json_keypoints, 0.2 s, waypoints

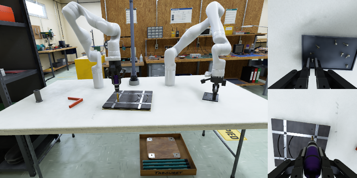R 464 -99 172, 1 0 -100, -1 -100 0, 31. L 425 556 29, 0 0 -100, -90 44 0, 11. Camera 1373 41 430, -94 -3 -33, -2 100 -4
{"right": {"points": [463.1, -99.2, 292.1, 464.4, -73.8, 172.1, 463.6, -124.7, 172.1]}, "left": {"points": [424.8, 556.4, 148.8, 411.6, 563.1, 28.8, 439.1, 549.7, 28.9]}}

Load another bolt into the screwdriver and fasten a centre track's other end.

{"right": {"points": [462.9, -99.9, 289.2, 464.0, -79.6, 169.2, 463.4, -120.7, 169.3]}, "left": {"points": [424.9, 557.6, 148.8, 411.7, 564.1, 28.8, 439.1, 550.7, 28.9]}}
